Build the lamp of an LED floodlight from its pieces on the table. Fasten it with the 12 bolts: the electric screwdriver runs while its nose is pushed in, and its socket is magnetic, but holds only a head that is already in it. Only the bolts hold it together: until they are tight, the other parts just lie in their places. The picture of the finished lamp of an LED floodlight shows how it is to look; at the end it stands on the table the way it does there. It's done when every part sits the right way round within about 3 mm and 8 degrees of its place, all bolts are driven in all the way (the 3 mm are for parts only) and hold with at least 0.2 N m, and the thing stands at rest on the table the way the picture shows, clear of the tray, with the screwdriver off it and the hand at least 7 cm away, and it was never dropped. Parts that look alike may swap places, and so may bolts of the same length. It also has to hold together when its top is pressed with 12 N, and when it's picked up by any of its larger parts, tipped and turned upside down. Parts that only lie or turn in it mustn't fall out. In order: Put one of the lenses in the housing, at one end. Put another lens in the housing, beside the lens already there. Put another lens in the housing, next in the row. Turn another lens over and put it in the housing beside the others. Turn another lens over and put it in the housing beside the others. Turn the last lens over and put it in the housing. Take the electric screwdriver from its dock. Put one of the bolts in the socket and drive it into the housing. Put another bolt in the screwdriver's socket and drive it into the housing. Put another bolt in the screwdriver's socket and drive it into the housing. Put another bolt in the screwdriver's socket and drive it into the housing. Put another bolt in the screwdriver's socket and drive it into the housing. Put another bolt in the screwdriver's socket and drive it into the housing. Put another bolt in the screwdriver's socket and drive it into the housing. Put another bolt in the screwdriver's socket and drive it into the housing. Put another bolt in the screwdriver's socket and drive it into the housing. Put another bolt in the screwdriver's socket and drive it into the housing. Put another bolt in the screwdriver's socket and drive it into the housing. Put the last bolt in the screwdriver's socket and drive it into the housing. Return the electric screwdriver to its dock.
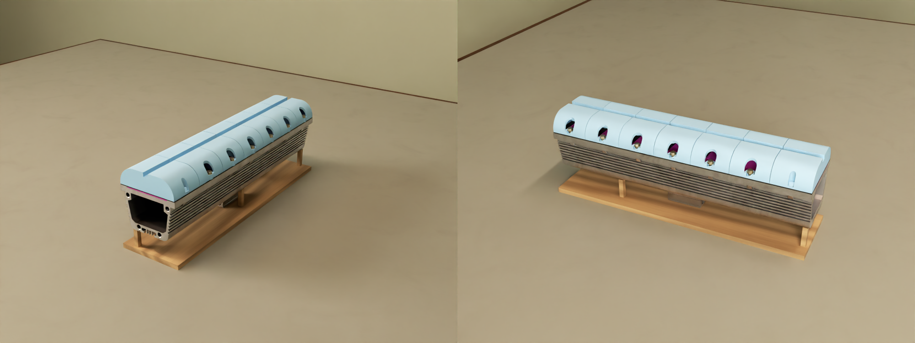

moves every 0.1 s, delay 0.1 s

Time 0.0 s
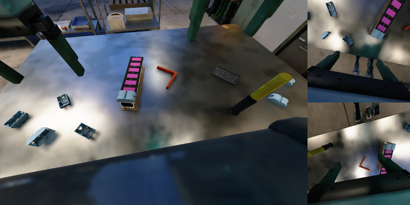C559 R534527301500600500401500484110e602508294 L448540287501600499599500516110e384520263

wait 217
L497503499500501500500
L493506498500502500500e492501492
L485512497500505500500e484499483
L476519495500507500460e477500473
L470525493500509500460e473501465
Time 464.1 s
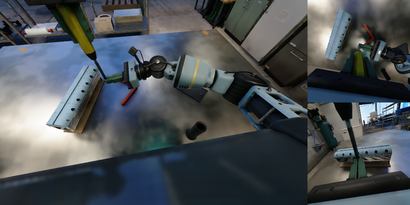C559 R453580322403516484484499599001e578570302 L452541323501600499599499516029e400507270

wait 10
R500500500500500500515
R500500500500500500512
hold
hold
R501500500
R504500500 L498498499
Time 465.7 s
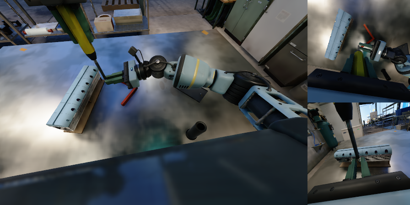C559 R453580322403516484484499599013e578569302 L452541323501600500599499516029e400507270

R508499500 L495496499
R515499501498501497500e515488502 L489496498
R524499501496502494500 L483496496
R535500501494502489500 L472497494e482500486
R544504500492503485500 L462499493
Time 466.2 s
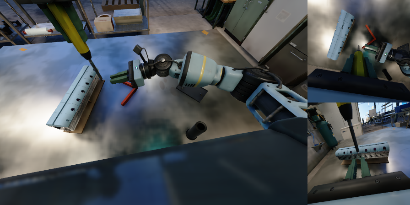C559 R459579323403520486486503599013e584565303 L447540322501600500599499516029e397507268

R548505500490504482500 L456502493
R548504500489505481500 L455505494
R549504500489506480500e528453491 L456507495e477508481
R550505500489507480500 L458507495
R552504500490508480500 L467506495
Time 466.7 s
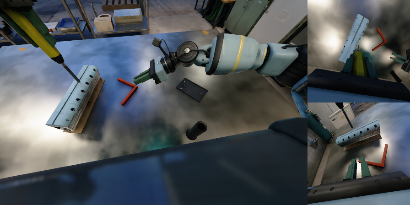C559 R485581322413548487499524597013e603542300 L424542319501600500599499516029e384511258

R554505500491509480500 L478506497
R553503501492510480500e520467482 L488504498
R552502501492510480500 L495502499e498500496
R552501501492511480500
R552501501493512480500e517483483 L500497500
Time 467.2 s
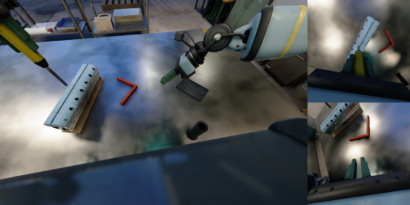C559 R514582322433574491528536589013e615522290 L413544317501600499599499516029e378513253

R552507500494512480500e518499485
R551508502495513481500e516503486
R549513502496514481500e513505488
R547517502497514480500e510506491
R543523502498514480500e507509495
